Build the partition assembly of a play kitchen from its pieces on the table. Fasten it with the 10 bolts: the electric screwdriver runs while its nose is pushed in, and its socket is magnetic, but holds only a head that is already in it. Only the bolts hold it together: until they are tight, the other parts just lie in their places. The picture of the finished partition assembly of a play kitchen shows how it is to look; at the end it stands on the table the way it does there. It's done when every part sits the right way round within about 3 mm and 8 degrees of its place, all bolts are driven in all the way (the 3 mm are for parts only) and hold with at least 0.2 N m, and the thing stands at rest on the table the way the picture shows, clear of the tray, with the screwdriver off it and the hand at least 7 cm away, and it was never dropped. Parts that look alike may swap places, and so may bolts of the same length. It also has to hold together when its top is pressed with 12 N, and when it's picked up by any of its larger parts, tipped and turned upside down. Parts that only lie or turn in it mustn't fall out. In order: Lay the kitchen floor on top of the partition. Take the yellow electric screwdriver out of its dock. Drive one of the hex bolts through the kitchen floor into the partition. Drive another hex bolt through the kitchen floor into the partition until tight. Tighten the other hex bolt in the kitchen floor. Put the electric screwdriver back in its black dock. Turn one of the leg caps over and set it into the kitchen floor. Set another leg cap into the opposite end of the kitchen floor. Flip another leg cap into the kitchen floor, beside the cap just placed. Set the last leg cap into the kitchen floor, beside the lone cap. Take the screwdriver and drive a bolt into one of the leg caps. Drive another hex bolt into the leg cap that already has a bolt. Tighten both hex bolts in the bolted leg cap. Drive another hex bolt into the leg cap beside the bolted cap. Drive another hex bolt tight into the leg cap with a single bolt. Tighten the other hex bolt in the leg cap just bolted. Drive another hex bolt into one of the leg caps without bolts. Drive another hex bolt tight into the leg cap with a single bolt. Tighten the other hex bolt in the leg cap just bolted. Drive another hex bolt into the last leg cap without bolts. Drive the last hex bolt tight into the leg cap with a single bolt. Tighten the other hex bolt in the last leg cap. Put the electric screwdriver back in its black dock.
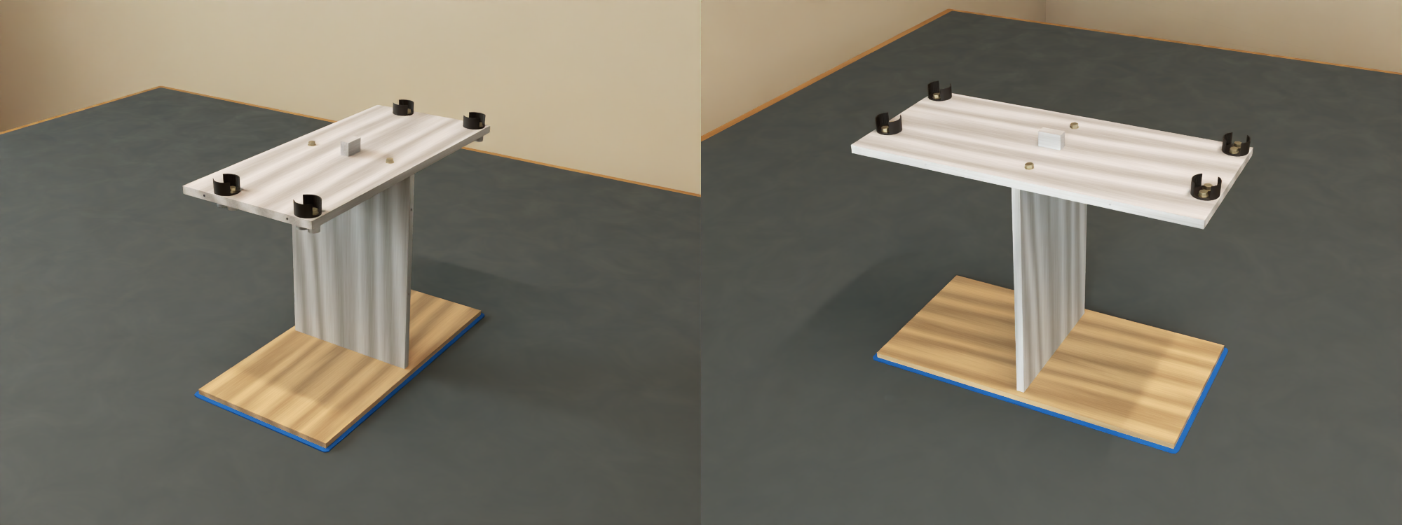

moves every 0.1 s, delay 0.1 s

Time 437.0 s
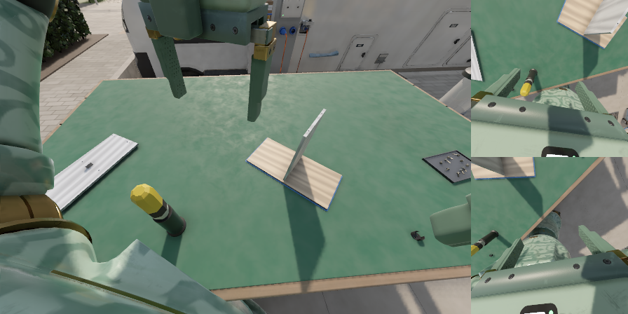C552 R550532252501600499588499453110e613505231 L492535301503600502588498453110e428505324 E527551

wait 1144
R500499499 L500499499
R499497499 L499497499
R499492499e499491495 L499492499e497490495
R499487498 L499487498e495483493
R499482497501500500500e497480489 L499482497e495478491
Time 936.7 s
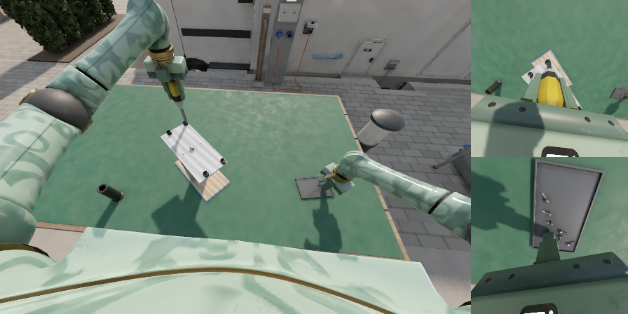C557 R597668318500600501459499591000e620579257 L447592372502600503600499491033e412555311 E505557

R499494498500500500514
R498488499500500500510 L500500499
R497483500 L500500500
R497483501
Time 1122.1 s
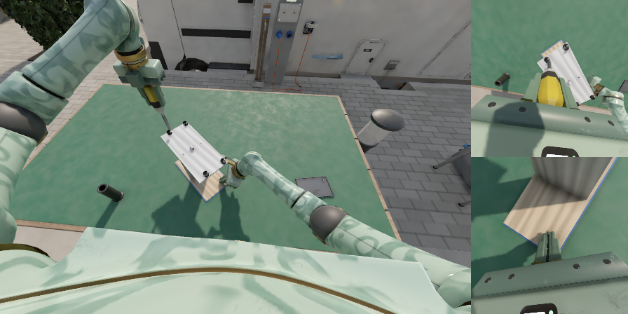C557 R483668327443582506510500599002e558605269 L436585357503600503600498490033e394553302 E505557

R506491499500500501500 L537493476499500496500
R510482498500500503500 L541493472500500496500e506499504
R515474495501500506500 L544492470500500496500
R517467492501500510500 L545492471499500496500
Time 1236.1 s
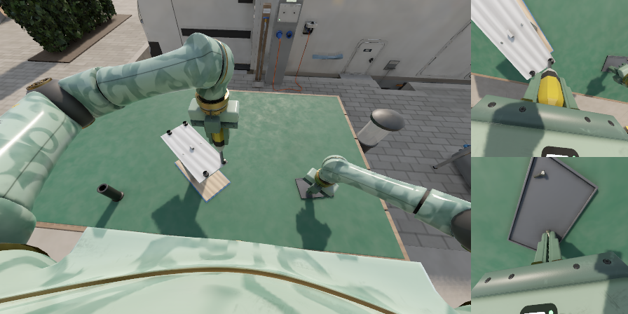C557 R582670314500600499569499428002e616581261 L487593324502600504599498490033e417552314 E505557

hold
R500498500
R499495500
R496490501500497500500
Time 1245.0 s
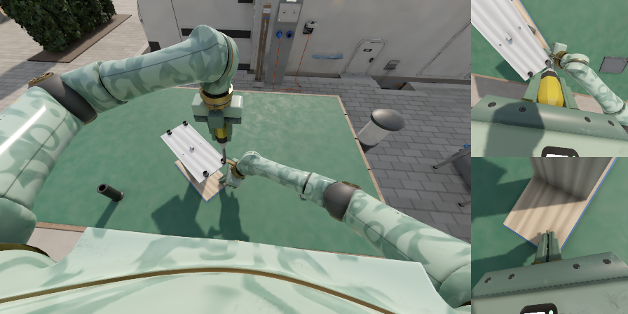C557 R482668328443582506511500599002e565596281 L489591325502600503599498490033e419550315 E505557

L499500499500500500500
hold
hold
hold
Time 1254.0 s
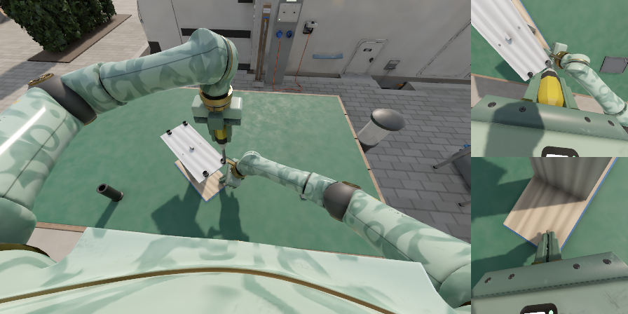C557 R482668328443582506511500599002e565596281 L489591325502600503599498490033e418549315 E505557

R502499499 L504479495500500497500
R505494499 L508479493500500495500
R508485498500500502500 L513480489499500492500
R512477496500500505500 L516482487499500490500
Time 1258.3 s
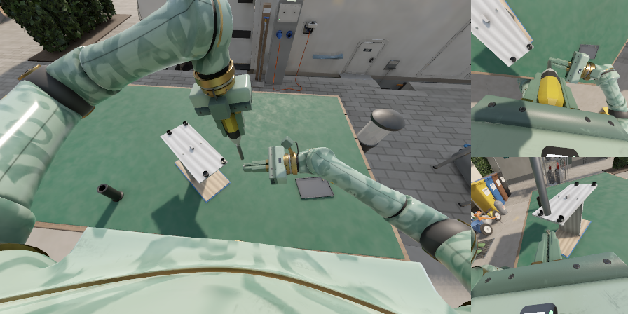C557 R507616316406533510511500599002e608592259 L498577317523597502597477490033e419547315 E505557

L502514495
L502512496
L502507498
R500499500 L501505499
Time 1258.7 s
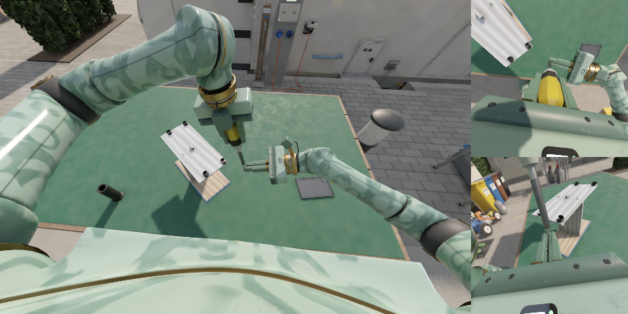C557 R507616316406533510511500599002e608592259 L500582316523597502597477490033e419552314 E505557

L501504500
L501503499
L501503499
L500503499
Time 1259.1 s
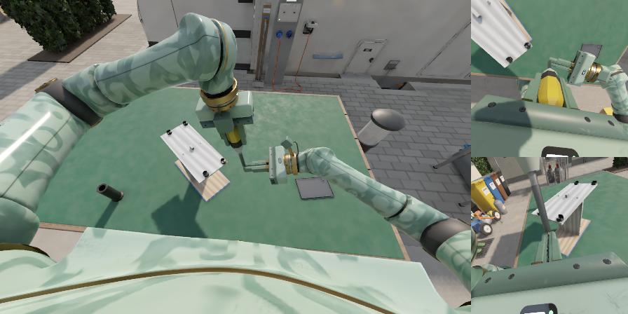C557 R507616316406534510511500599002e608591259 L500584316523597502597478490033e420553314 E505557

L500504498
L499504499
L499504499
L500505500
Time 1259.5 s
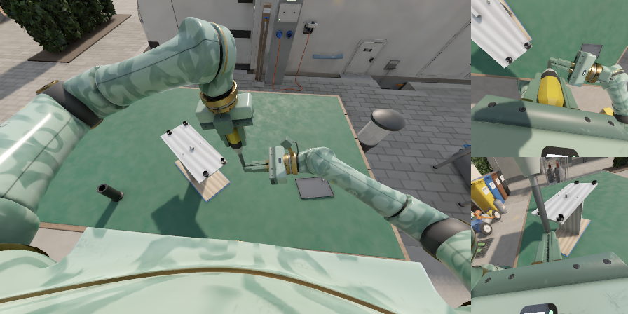C557 R507616316406534510511500599001e608591259 L500585315523597502597477490033e419553314 E505557

L502505500
hold
L502502500
hold
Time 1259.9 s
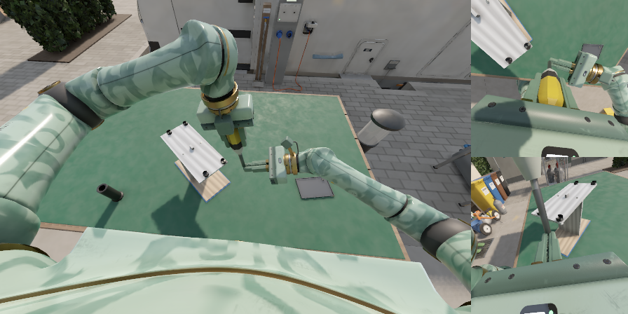C557 R507616316406534510511500599002e608591259 L500585316523597502597478491033e420554314 E505557

hold
L501501499
L500501499
L500499499
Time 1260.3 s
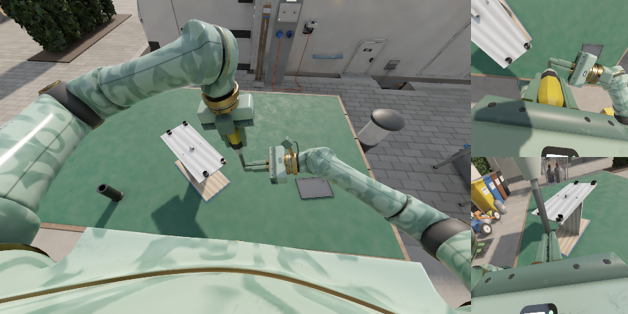C557 R507616316406534510511500599002e608591259 L500585316522597502597478490033e420554314 E505557

L500497500
L500497500
hold
hold
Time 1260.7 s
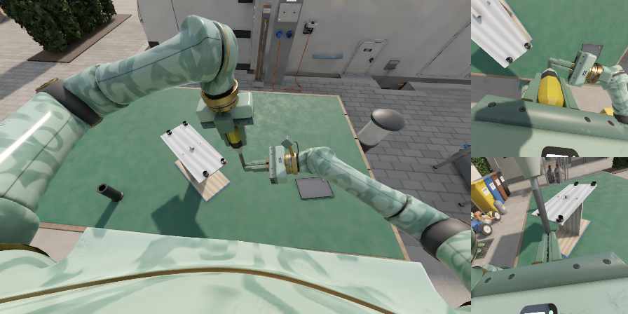C557 R507615316406533510511500599001e608591259 L500584316522597501597478490033e420553314 E505557

hold
hold
hold
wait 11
R500499499500500500514
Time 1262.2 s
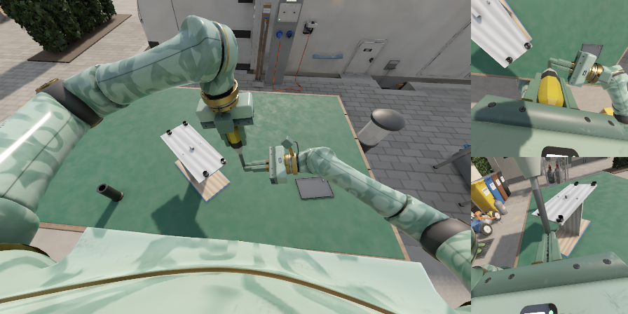C557 R507616316406533510511500599001e608591259 L500584316522597501597478490033e420553314 E505557

R500499499500500500508
hold
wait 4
L499499499
L499498499
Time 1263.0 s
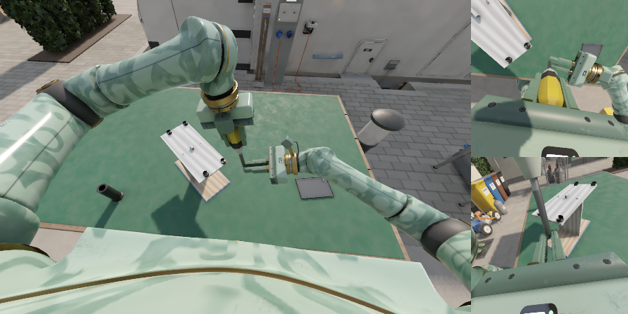C557 R507615316406533510511501599010e608591259 L500585316523597501597477490033e419553314 E505557

L499497499500500500500
R503498499 L499495500
R507497499 L497492500
R513497499501499499500e509492498 L491489499500500502500e496492500
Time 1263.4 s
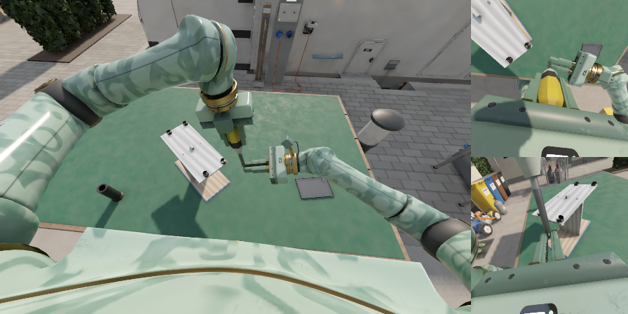C557 R507615316406533510511501599008e609591259 L500584316523597501597477490033e419552314 E505557

R519498499504498497500 L482489499500500505500
R526502501508496494500 L471493499501500507500
R531508502513493490500 L461498499501500510500
R535514505518490486500 L458503499501500511500
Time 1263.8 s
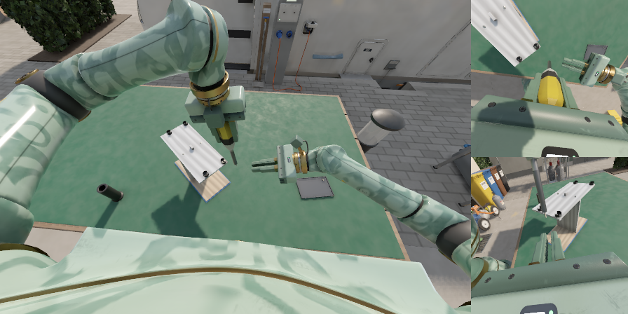C557 R516615316408538509506492599008e614586257 L490581316516599502598485490033e412546313 E505557

R539520506521488483500 L463506499501500510500e480493492
R541523505522486482500 L474506499500500507500
R540521504521485482500 L485505500500500504500
R539521504520484482500 L492503500500500502500
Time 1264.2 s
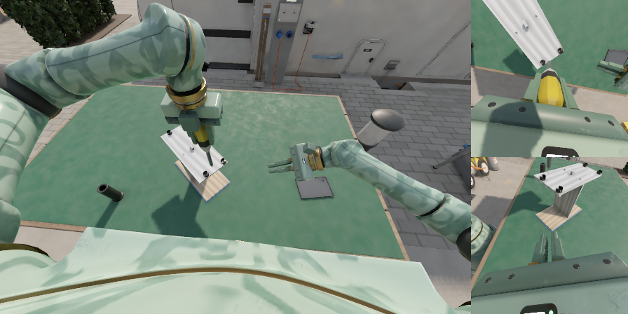C557 R533624318418557507483464592008e619582255 L477583316504600503599497490033e405544310 E505557

R538521505519483482500
R539522506518481482500
R539522507517480482500 L500499499
R539521508516479482500
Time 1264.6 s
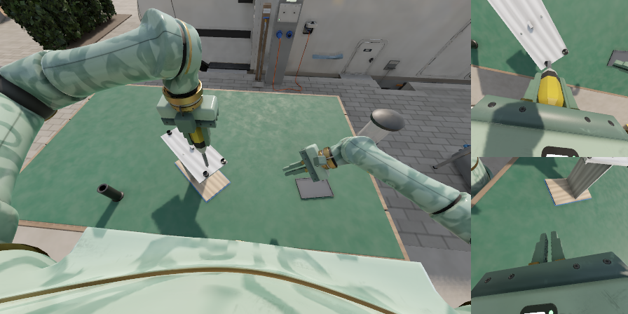C557 R549633320433574506450449570008e620580256 L476584316502600503600498490033e405544310 E505557

R538520509514478482500
R537519508513477482500
R538519506512476483500
R540519505511476483500
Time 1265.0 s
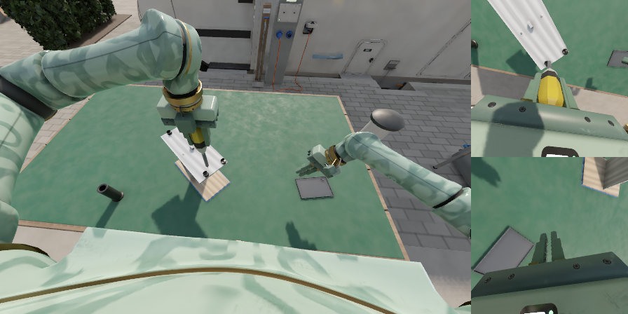C557 R563640323450586504423453543008e620579257 L476584316502600503600498490033e405545310 E505557

R540520505509475483500
R540520506507475483500
R540519506506474483500 L500499500
R538518506505474483500
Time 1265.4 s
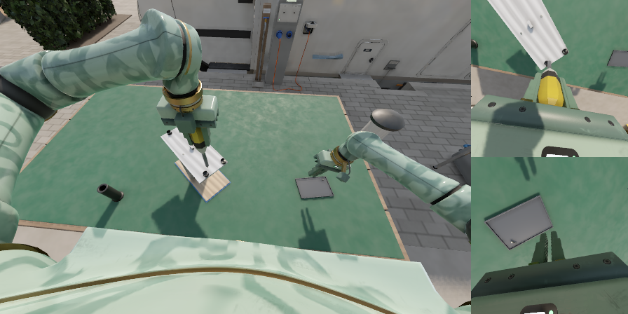C557 R579649326471596502405471505008e619579259 L476584316502600503600498490033e405545310 E505557

R536518504503475484500
R531517503502478486500
R525515503501483489500
R516512503501489493500
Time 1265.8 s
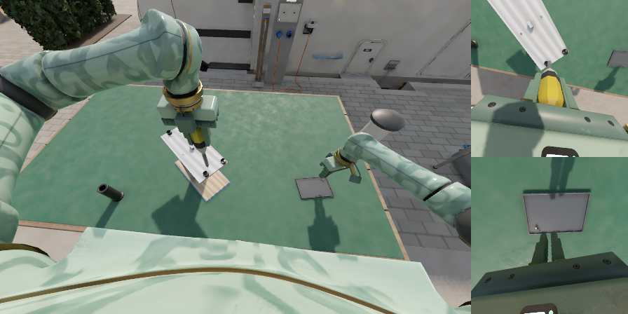C557 R596658328494600500406494466008e616580262 L476584316502600503600498490033e405545310 E505557

R509509502
R503505501501499499500
R500502500
hold
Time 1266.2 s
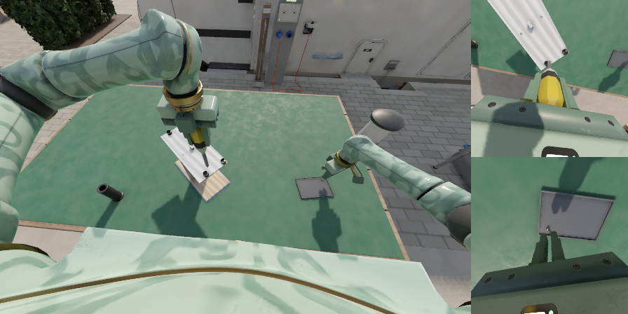C557 R599661329498600500408499460008e615581263 L476584316502600503600498490033e405545310 E505557

hold
hold
hold
hold
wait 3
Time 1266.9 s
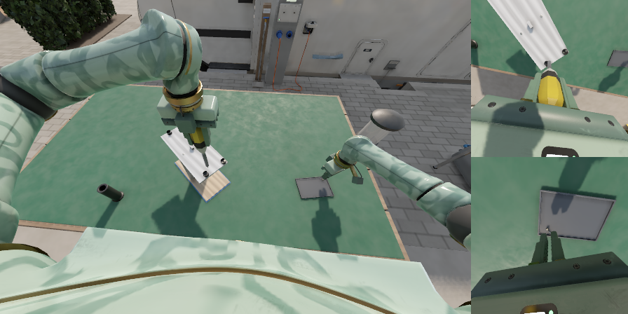C557 R599661329499600500408499460008e615581263 L476584316502600503600498490033e405545310 E505557

hold
hold
hold
hold
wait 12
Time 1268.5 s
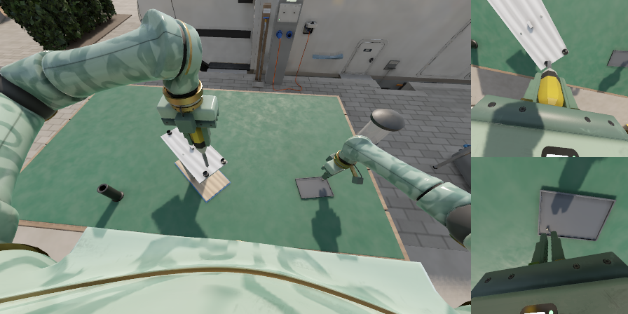C557 R599661329499600500408499460008e615581263 L476584316502600503600498490033e405545310 E505557

hold
hold
hold
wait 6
R501501500500500500492 L500500498
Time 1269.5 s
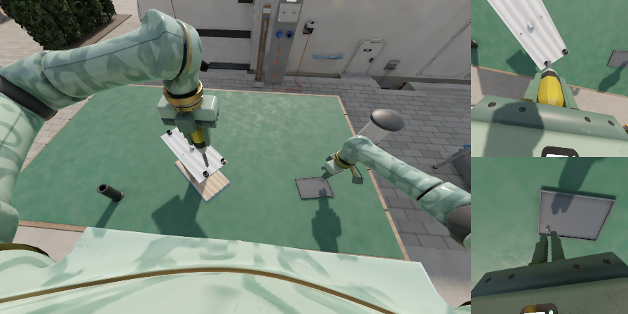C557 R599661329499600500408499460008e615581263 L476584316502600503600498490033e405545310 E505557

R501505501 L499502496
R501509502 L498506493
R502513502 L497509492
R502513502 L497509492
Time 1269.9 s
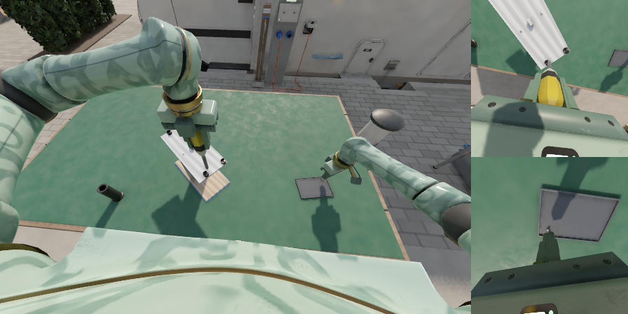C557 R600665329499600500408499460000e613583264 L475587314503600503600498490033e404546309 E505557

R501510501 L498506495
R501506500 L500503498
R500504499 L500501499
R500503499
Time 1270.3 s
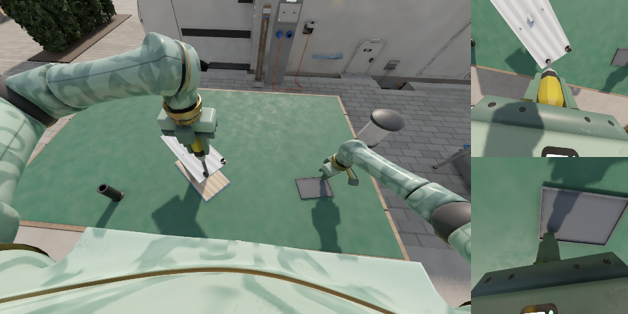C557 R600668330499600500408499460000e612584265 L475589312502600503600498490033e403548309 E505557

R500502498 L499499500
R500501497 L500500501
R500501494 L501500501
R501501493
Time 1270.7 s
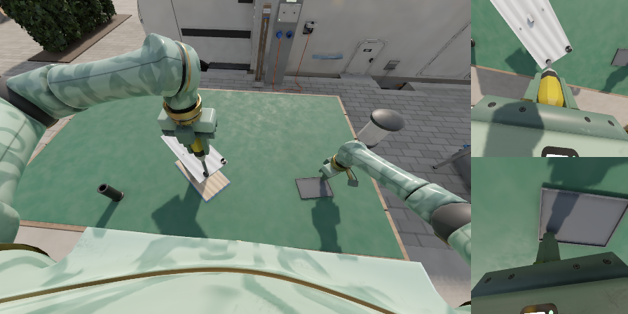C557 R600668329499600500408499460000e612584265 L475590313502600503600498490033e403548309 E505557

R501501492 L501500499
R501501492 L500500498
R502501492
R502501492
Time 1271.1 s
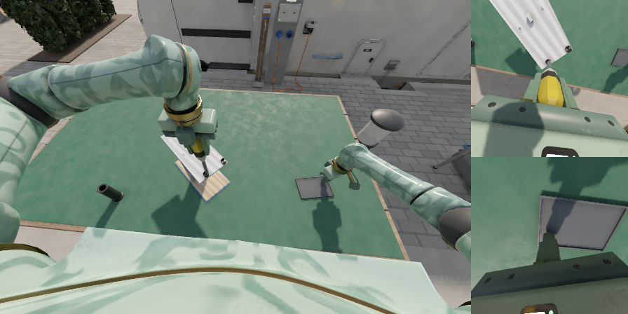C557 R600668326499600501408499460000e614584262 L475590312503600503600498490033e403548309 E505557

R502501493
R502500494 L500499500
R501497496 L500500500
R500491498499500500514 L500500500
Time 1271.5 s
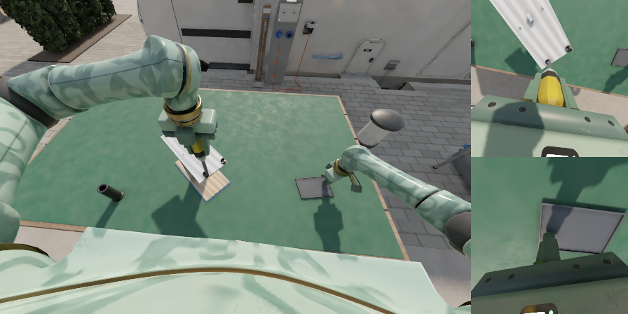C557 R601668324499600500408499460000e616583260 L475590313502600503600498490033e403549309 E505557

R500484499500500500510
R500482498
R500485497
R501489498
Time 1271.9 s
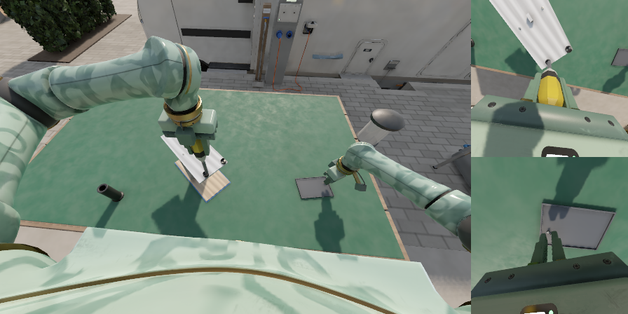C557 R601662323499600501408499460010e619580258 L475590313502600503600498490033e403549309 E505557

hold
hold
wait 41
R500499500500499500500 L501499500
R500499500500496500500
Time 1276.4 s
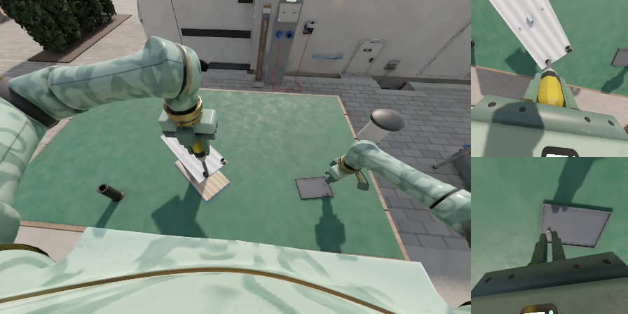C557 R601661323499600500408499460010e619580258 L475590313502600503600498490033e403549309 E505557

R499499500500493500500 L501500500
R499499500500490500500
R499500500500490500500 L500500499
R500500500500492500500 L500500499
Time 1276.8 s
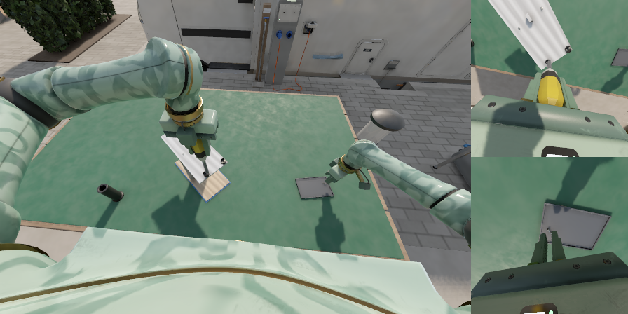C557 R601660323499600500414499450010e619580258 L475591313502600503600498490033e404549309 E505557

R500500499500495500500 L500500499
L500500499
hold
L500499499
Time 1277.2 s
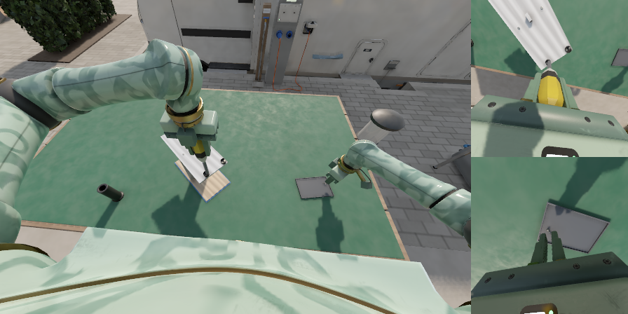C557 R601661323499600500417499445010e619580258 L475591313502600503600498490033e404549309 E505557

L499499499
hold
L499499500
R500500500
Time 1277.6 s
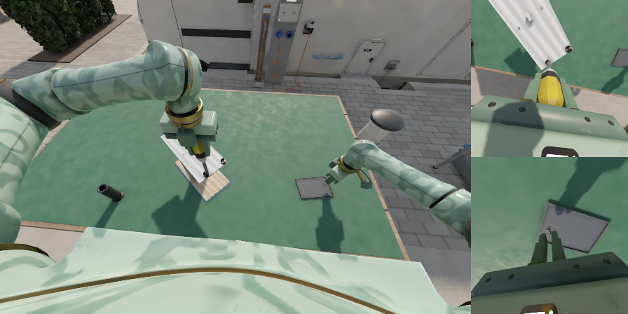C557 R601661323499600500417499445010e619580258 L475591312503600503600498490033e403549309 E505557

L500499501
L501499500
hold
L500499499
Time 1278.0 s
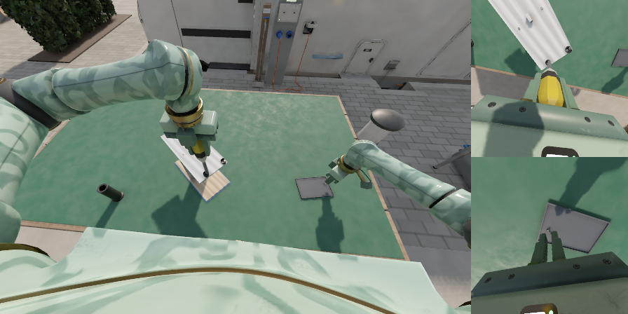C557 R601661323499600500417499445010e619580259 L475591313502600503600498490033e404549309 E505557

hold
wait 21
L500499499
R499502502
R498506504500502500500 L500500499
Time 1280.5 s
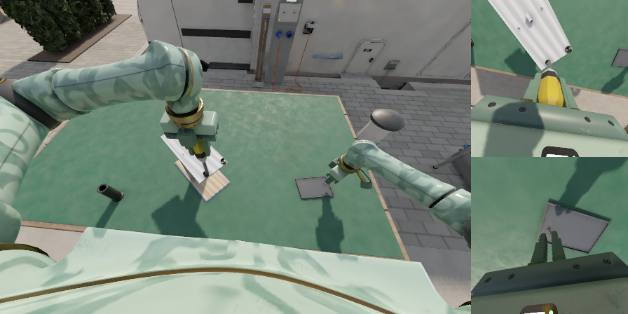C557 R601661323499600500417499445010e619580259 L475591313502600503600498490033e404549309 E505557

R496511505500504500500
R496515506500505500500
R497515506500504500500
R499512504
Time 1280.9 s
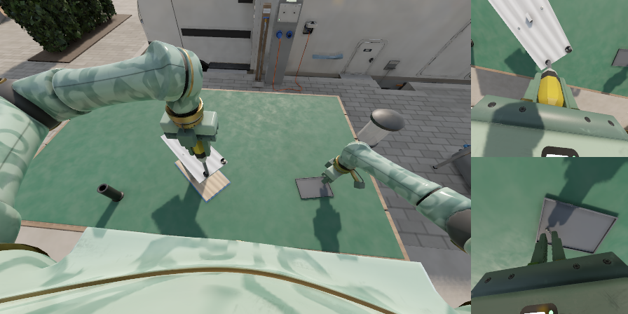C557 R600666326498600499414498449010e616582261 L475591313502600504600498490033e404549309 E505557

R499508502
R499505501
R500503500
hold
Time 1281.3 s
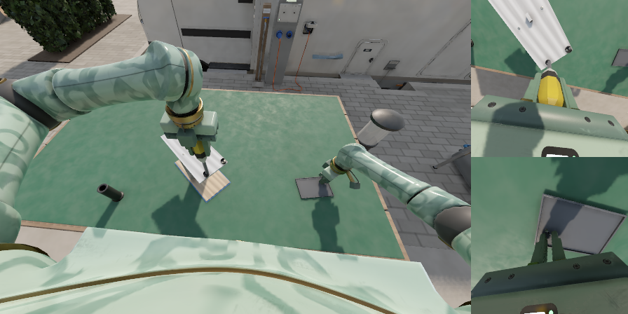C557 R599670327499600500413498450010e613585263 L475591313502600504600498490033e404549309 E505557

hold
R500500500
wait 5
R500501499 L500501499
R501502499500501500503 L500502500
L501503500
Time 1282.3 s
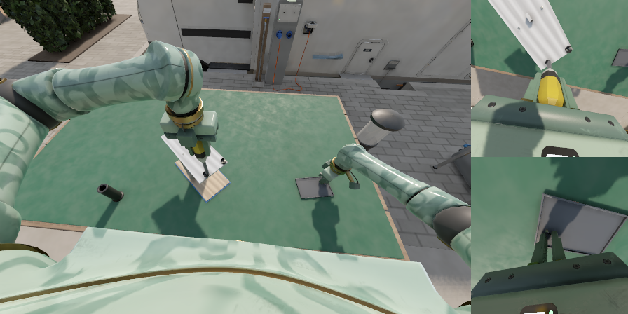C557 R599670327499600500413499450010e612585263 L475592313502600504600498490033e404550309 E505557

R500501500500500500496 L501503500
R500501500
L500502500
hold
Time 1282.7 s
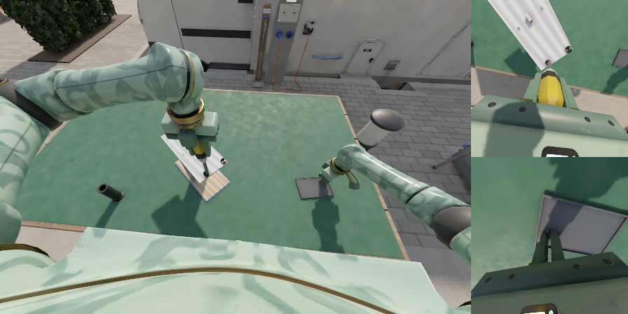C557 R599670327499600500413499450007e612585263 L475592313502600503600498490033e404550309 E505557

hold
hold
R500501500500500500503
R500501500500500500503
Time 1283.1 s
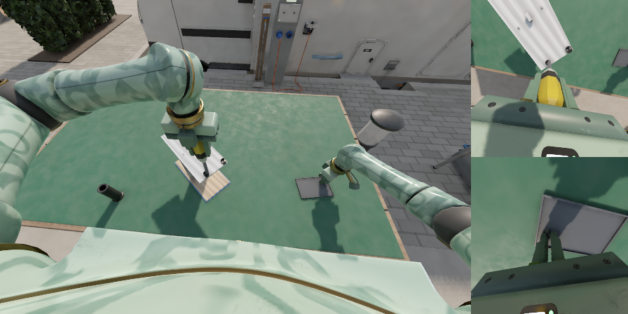C557 R600670327499600500413499450007e612585263 L475592313502600503600498490033e404550309 E505557

R500501500500500500497
hold
hold
R500501500500500500495 L500502500
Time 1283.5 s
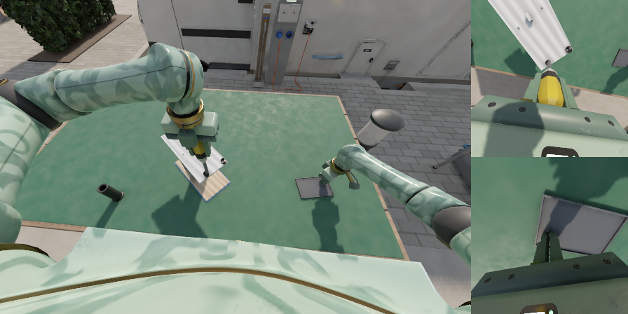C557 R600670327499600500413499450004e612585263 L475592313502600503600498490033e404550309 E505557

hold
L500502499
hold
L500503500
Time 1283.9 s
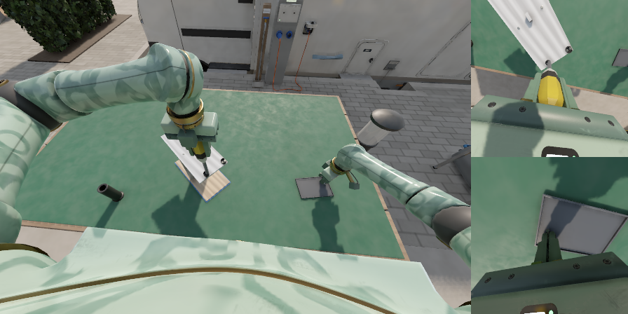C557 R600670327499600500413499451002e612585263 L475592313502600504600498490033e404550309 E505557

hold
hold
hold
hold
